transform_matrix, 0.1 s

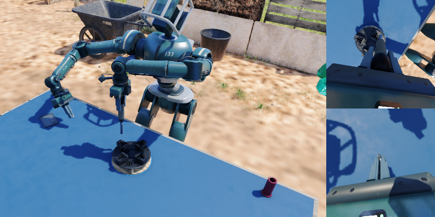R 462 -345 80, 5 54 -84, 99 7 10, 3. L 459 0 279, 0 0 -100, -99 -13 0, 35. Base. Camera 1268 615 980, -74 -36 -57, -48 87 7
right matrix: -0.117 0.992 0.046 0.462 0.837 0.073 0.543 -0.345 0.535 0.102 -0.839 0.080; gripper: 0.003
left matrix: 0.130 -0.991 0.000 0.459 -0.991 -0.130 -0.001 0.000 0.001 0.000 -1.000 0.279; gripper: 0.035
base: 0.000 0.000 0.000

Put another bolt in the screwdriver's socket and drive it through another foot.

right matrix: -0.082 0.995 0.058 0.451 0.727 0.020 0.686 -0.291 0.682 0.098 -0.725 0.079; gripper: 0.000
left matrix: 0.363 -0.932 0.005 0.450 -0.932 -0.363 -0.003 -0.010 0.004 -0.004 -1.000 0.281; gripper: 0.000
